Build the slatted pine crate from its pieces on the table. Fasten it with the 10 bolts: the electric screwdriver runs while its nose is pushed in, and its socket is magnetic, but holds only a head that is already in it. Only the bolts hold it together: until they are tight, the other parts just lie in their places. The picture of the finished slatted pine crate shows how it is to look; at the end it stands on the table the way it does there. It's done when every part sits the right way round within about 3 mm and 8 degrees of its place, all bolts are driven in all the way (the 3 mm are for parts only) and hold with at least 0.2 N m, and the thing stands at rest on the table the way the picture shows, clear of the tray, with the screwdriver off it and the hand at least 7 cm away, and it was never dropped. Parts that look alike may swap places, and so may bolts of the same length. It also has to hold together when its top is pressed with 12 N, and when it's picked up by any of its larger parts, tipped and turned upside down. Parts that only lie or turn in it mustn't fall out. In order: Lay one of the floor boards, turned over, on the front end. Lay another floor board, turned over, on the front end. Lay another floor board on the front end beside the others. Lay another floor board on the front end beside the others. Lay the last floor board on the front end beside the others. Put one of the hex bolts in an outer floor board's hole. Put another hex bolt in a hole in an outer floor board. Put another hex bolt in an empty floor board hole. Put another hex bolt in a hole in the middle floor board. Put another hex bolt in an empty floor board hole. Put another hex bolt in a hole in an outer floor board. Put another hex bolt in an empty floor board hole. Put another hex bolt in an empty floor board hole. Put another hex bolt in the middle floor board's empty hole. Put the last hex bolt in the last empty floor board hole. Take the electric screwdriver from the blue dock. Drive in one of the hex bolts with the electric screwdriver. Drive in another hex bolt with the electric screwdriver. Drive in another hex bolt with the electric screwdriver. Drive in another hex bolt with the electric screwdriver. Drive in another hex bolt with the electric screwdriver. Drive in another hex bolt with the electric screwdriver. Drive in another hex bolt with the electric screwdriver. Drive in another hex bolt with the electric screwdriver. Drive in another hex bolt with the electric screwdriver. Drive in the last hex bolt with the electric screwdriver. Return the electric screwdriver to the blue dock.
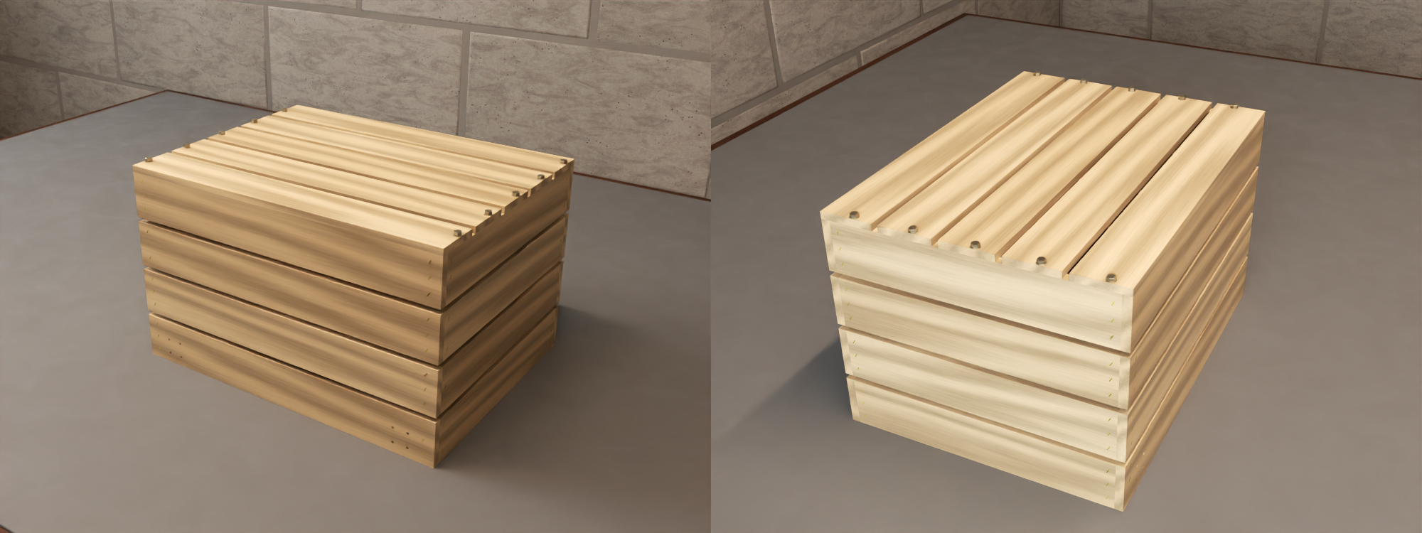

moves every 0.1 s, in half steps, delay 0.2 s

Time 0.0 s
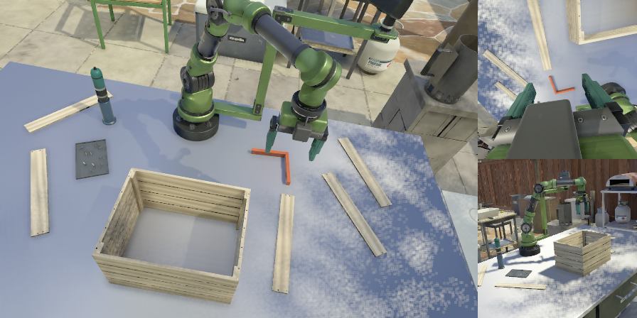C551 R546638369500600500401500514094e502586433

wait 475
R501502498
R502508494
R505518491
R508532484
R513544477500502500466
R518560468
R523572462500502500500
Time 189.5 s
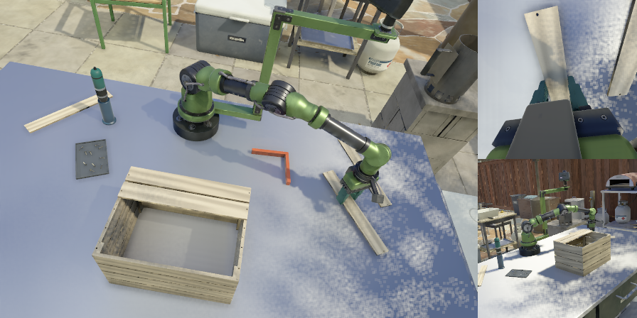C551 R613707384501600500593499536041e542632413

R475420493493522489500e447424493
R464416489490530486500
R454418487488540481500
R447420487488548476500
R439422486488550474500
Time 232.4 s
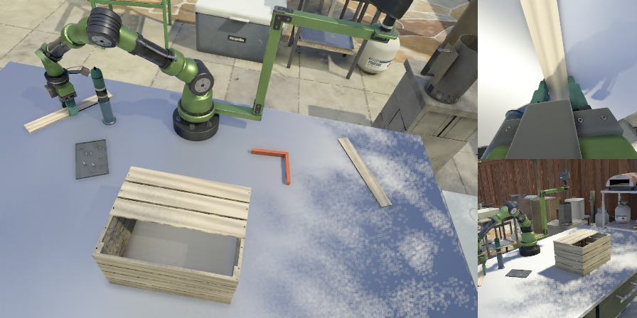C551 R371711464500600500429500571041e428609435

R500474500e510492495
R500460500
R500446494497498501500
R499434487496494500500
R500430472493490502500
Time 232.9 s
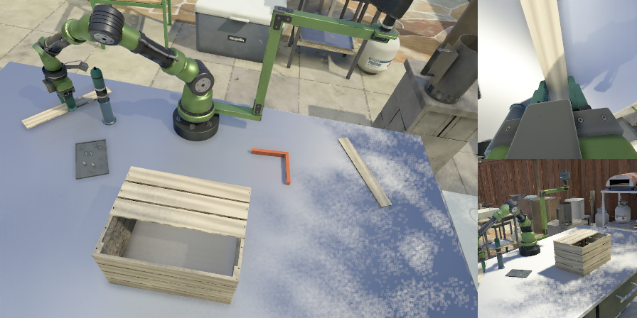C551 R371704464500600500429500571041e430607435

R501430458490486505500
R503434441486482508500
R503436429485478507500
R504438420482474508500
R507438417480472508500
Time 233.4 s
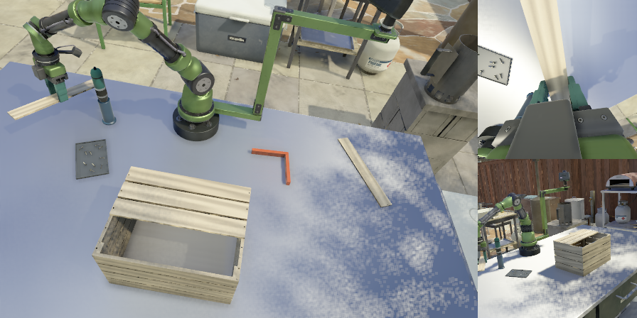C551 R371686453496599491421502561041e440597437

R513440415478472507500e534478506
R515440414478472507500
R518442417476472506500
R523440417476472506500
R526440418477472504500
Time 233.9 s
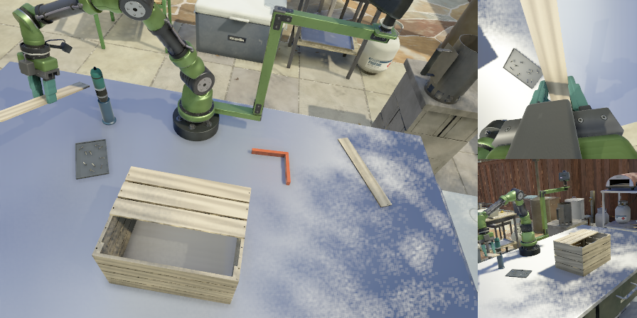C551 R374669431494596471408506538041e450590440

R528440419477472504500
R532442420477474504500
R534442421477474504500
R538442422478474502500
R541438424478472502500
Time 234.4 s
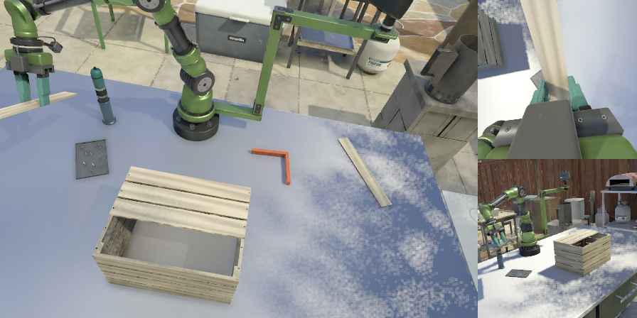C551 R381653409499587451401506512041e457586443

R545440425477472500500
R546440428477474500500
R549442431477474500500
R551442432477474500500
R554442437477474498500
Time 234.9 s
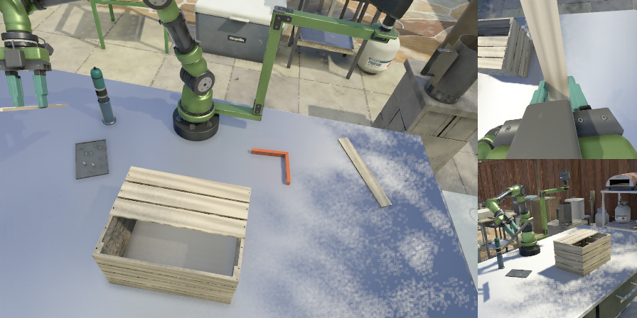C551 R393637389513575435401505486041e460585444

R555442439477476498500
R549450448480478497500
R542458456484482498500
R532470467488486498500
R523478479492492499500
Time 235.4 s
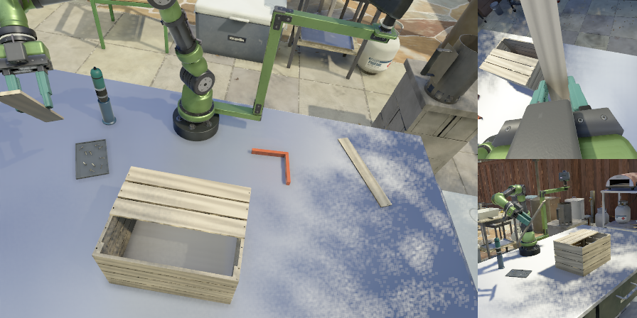C551 R407623373530561427407501464041e462584444

R513488488496496500500
R506494496498498499500
hold
hold
hold
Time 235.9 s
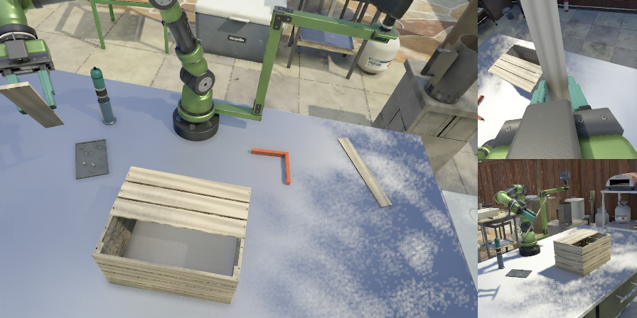C551 R411619368534557425409500458041e463584443

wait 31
R501500498
R505504493504502495500
R511508487510506491500
R519514477521510484500
R529520468529516479500
R540526457536522473500
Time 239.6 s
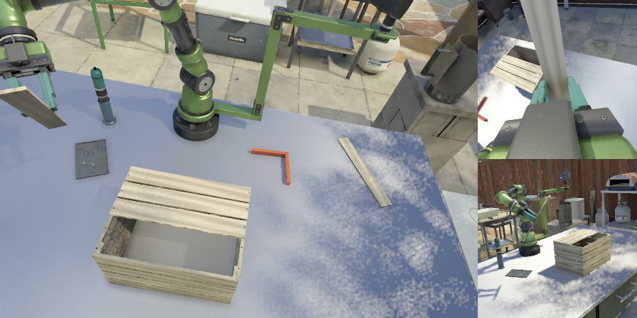C551 R412620367535558427408505460041e463584442

R546532451544528469500
R551536449548532469500
R556534448549536471500
R558534449548538473500
R559534452547540477500
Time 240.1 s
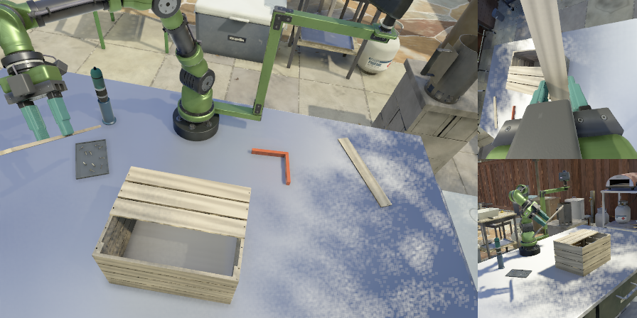C551 R423627356537573442408537489041e464586435

R562534455548542481500e525516450
R563532457546544485500
R565534458544546491500
R564534460543548495500
R566532461541550498500
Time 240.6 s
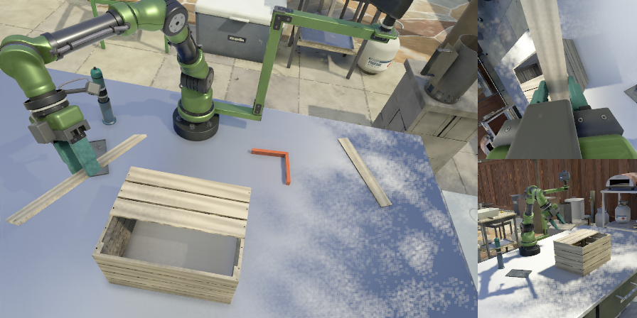C551 R439636343535587465422548541041e470590422

R567532463538552501500
R570534466537552505500
R570534468534552506500
R571532471530554511500
R572532473527554514500
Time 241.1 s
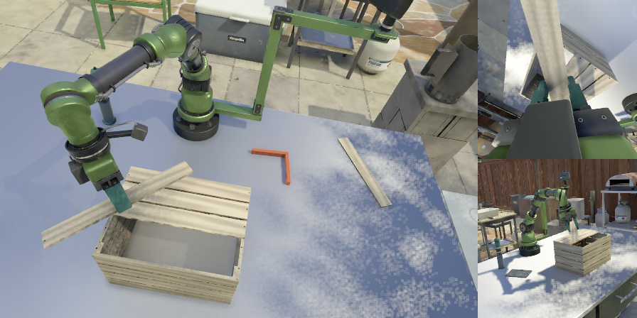C551 R457645333523596486453524585041e479597410

R570534477524550515500
R565536481522546517500
R552534485516538515500
R540532489510530512500
R524528492506518507500
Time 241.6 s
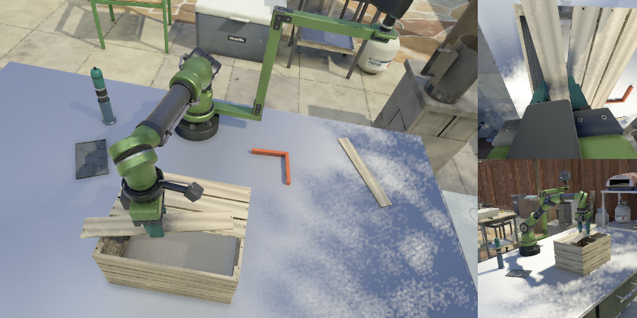C551 R476654326507600503497497600041e491608399

R514524497503510503500
R505518498
R503510499
R498504499
hold
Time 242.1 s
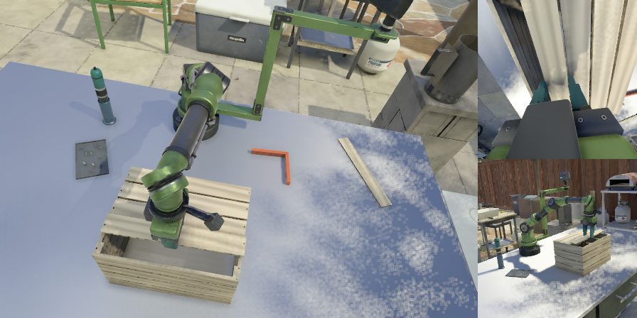C551 R482661324501600508514492599041e496613396

R499500502
hold
hold
hold
hold
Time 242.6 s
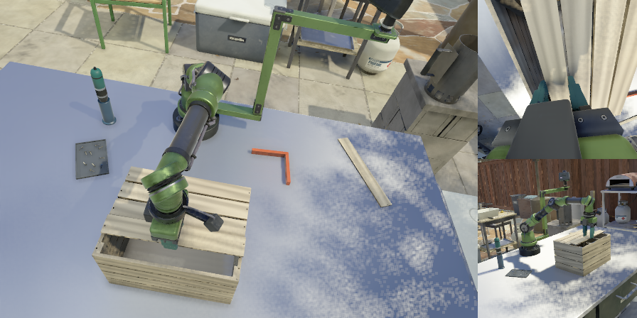C551 R482662324501600508514492599041e496613396

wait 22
R500502500
R498504499500502500500
R498506499
R497508501
R497508501
R497506501
R500504500
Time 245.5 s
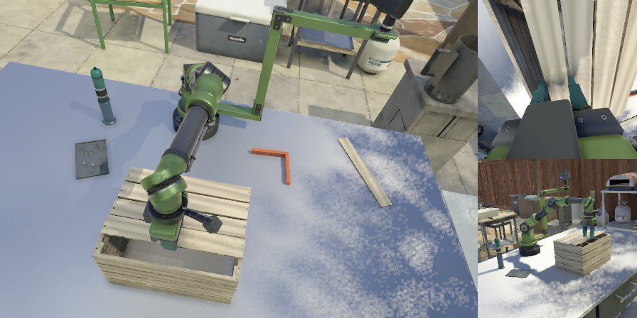C551 R482663324501600508515492599041e496613396

hold
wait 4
R500500500500500500514
R500500500500500500510
hold
hold
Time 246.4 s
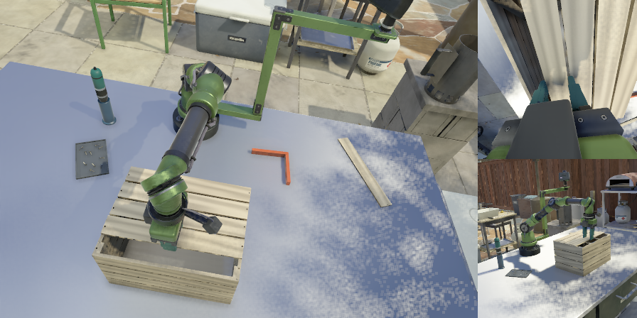C551 R482664324501600508515492599041e496613396

hold
hold
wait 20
R500498500497500501500
R503494499493500502500
R504492500489500500500
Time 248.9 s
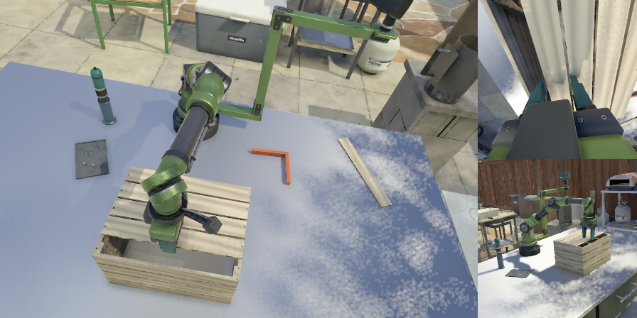C551 R482664324501600507515493599051e496613396

R503490499489500500500
R500494500493500502500
hold
hold
R500500500500500500471
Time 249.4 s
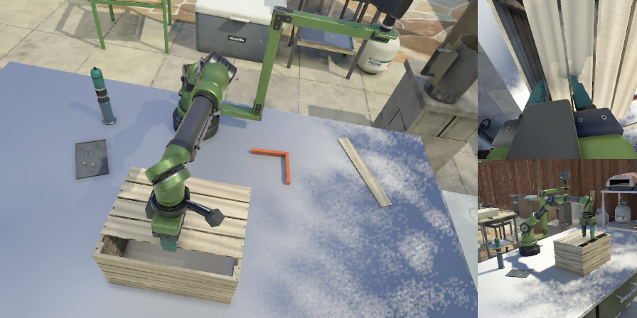C551 R482663324500600500514500599051e499608400

hold
hold
hold
hold
hold
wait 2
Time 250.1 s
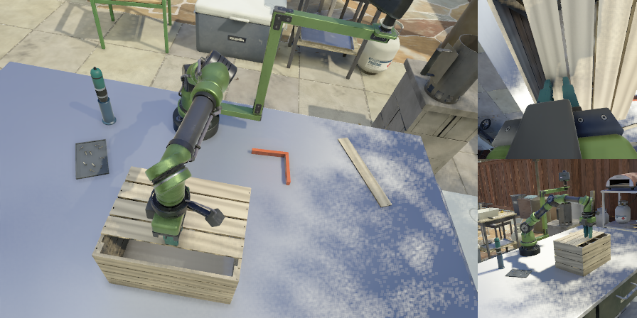C551 R482662324500600500514500599022e499608400

R501502498
R501506498
R500508500
R499508502
R500506500
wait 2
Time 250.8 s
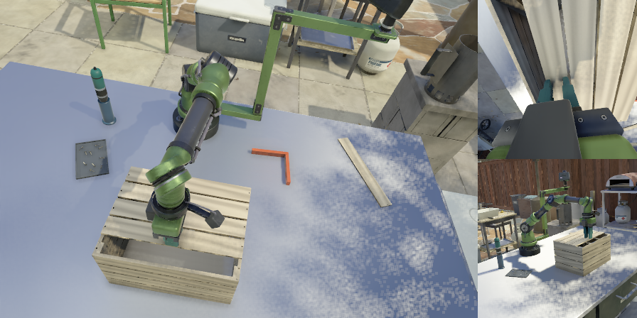C551 R482664324500600500514500599022e499608400

hold
hold
hold
hold
hold
hold
hold
hold
hold
hold
hold
hold
hold
hold
hold
hold
hold
hold
hold
hold
hold
hold
hold
hold
R500504500
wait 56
R500502500
R500496500
R502486501
R508472501498496499500
R519464501498494499500
R538462501498490499500
R557464502496484499478
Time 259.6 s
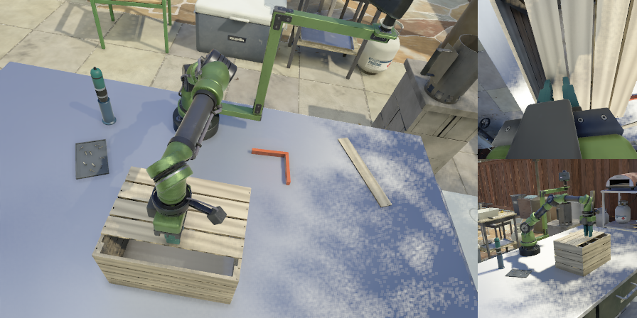C551 R483660324500600499513501599022e499608401

R579472506496478499500e532492516
R595482510495474496500
R602488513495472496500
R603490517495470496500
R604492524495470496500
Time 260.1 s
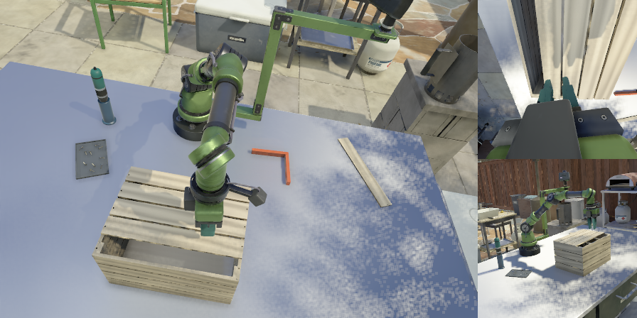C551 R503653326503600496494504600014e505605404

R605492528493470495500
R604492530493470495500
R603490534496470494500
R599492539496470494500
R597492543495470496500
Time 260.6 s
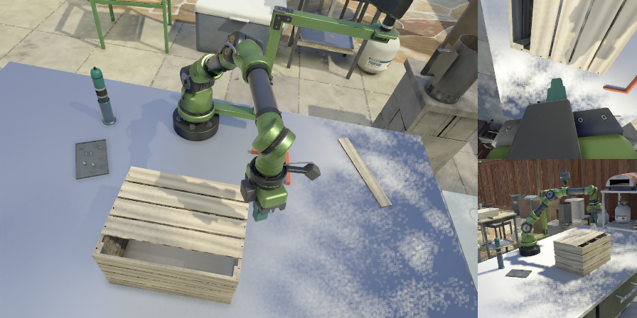C551 R531650333508599492467510594000e513601413

R595494548495470496500
R594494552496470494500
R591500553496470494500e499484525
R591506553496470494500e490484515
R590512551494470493500e493490508
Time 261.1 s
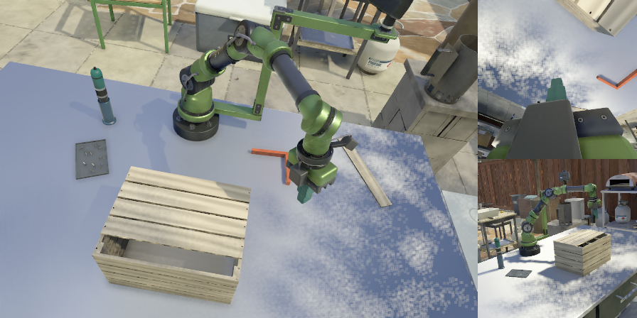C551 R557649345515599491443516580000e519598422

R589520546494470493500e501498503
R588530546496470494500
R588536546496470494500e517512496
R589538548496470494500
R586538549496472494500e516516491
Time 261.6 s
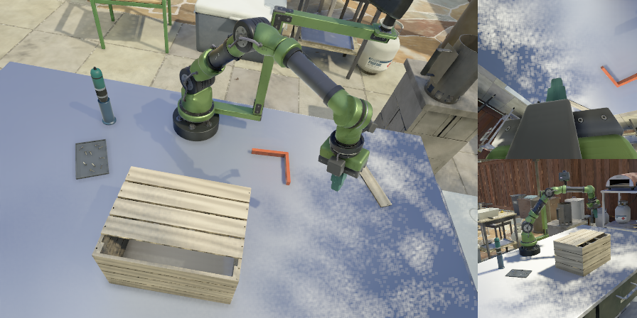C551 R581654358522597492424523560000e519597424

R586540556496470492500
R582540554496470492500e519518490
R582542561496470494500e521522491
R578540561496472494500e519524488
R575538567496472492500
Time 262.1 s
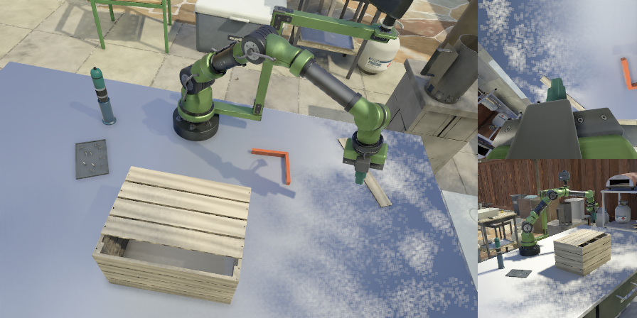C551 R604665373529595495411529536000e524601422

R573538568496470492500e526526495
R571536572496470492500e525530490
R569536573496470492500e524534488
R565536578496470492500e525534490
R560536578496472492500e528536493
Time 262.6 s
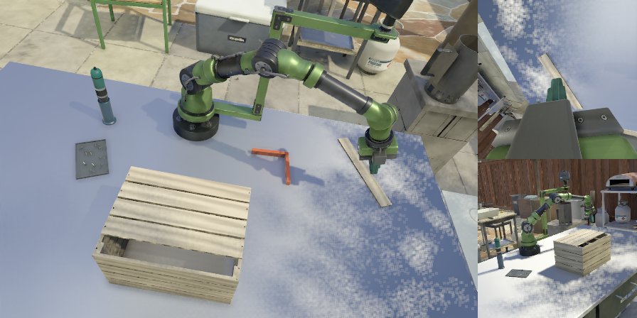C551 R624675391536593501407535510000e531609420

R558538579497472490500e529540496
R555542576498472493500e532548495
R551546570498476493500e533552497
R544550559498480493500e532554499
R535548543500486496500e526552499
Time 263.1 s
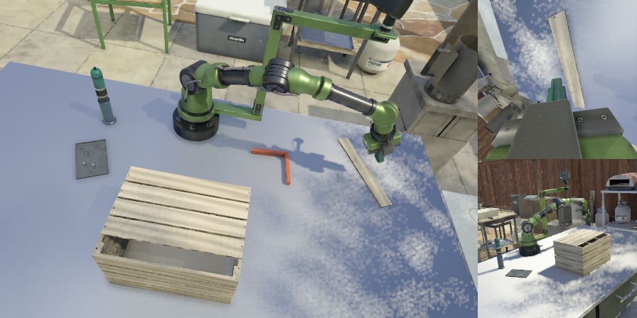C551 R640686412540591509410541485000e539620418

R527544529499490497500
R517534517
R511526506
R504514501
hold
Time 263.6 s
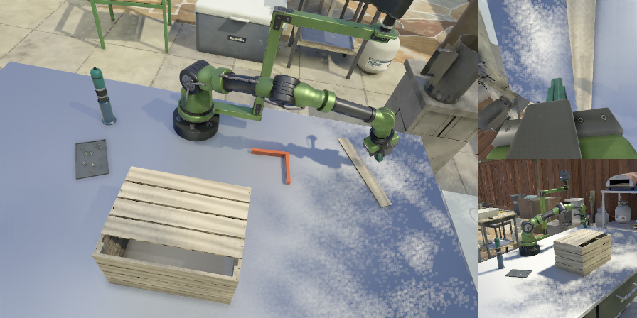C551 R648697421542590512413544475000e546632419

hold
hold
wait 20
R500506500
R500516500
R500530500e502520490
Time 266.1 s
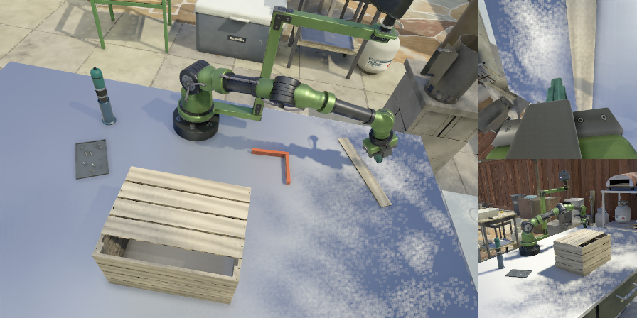C551 R648699421542590512413544476000e547633419

R502540501
R500542500
R500534500
R500524500
R500512500
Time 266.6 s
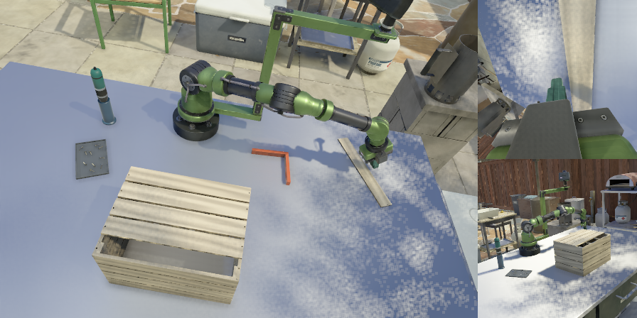C551 R648707421542590512413543476000e548637418

R498506499
R496502499
R493500497
R487500495
R479500494500500504500
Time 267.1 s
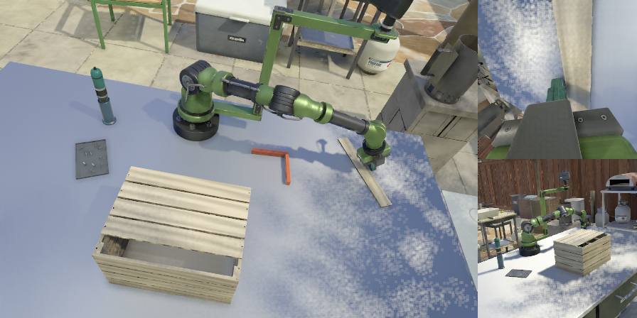C551 R647710421542590512413544475000e548639418

R473500492498500510500
R469502491496500516500
R463502490494500521500
R461504490493500525500e505498508
R463504490493500525500e507508505
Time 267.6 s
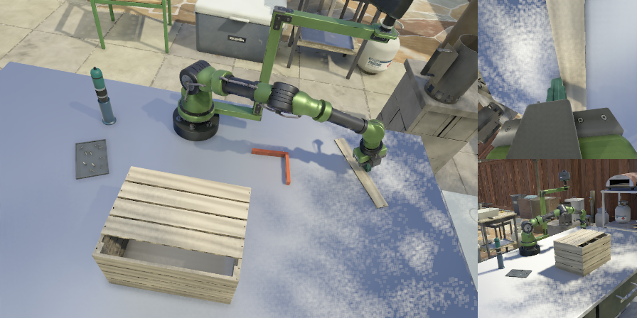C551 R641710419535593510410536475000e546635416

R469504491494500521500
R479502494495500513500
R487496495497500507500e501504498
R494490498
R493480497498500506500e499500497
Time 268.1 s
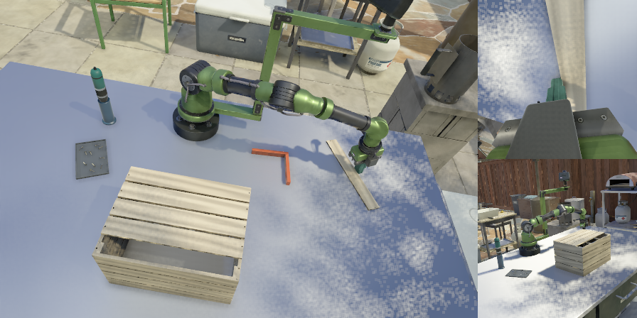C551 R633710417518598505405518473000e547635418

R487470495496500509540
R478466492497500514540
R471466491495500519540e503492510
R471474493495500519540
R478482496497500514539
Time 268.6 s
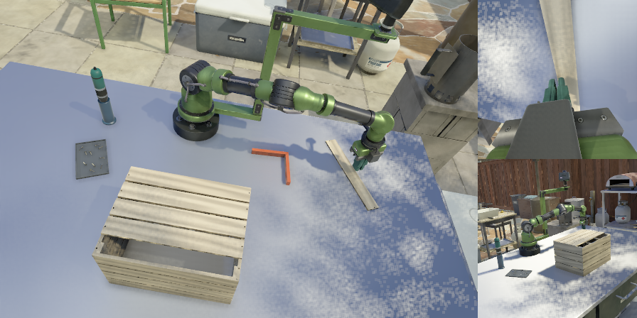C551 R629704415509600502404509473013e547634418

R488490498497500507500
R494496498499500504500
hold
hold
hold
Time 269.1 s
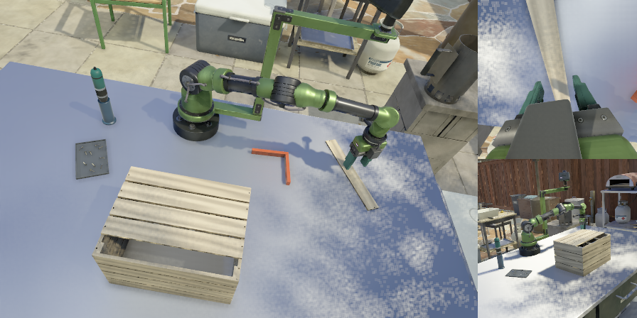C551 R625700414500600500404500473060e548633420

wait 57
R500502500
R502510501e500510494
R502520501
R500530500500498500500
R498536499
R500536500
R500530500
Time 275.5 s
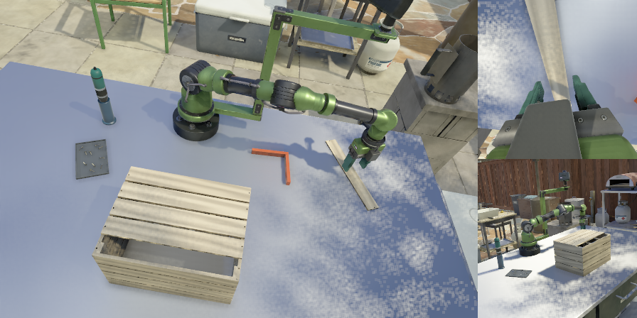C551 R625704414500600500404500472060e548635419

R502518501
R500510500
hold
hold
hold
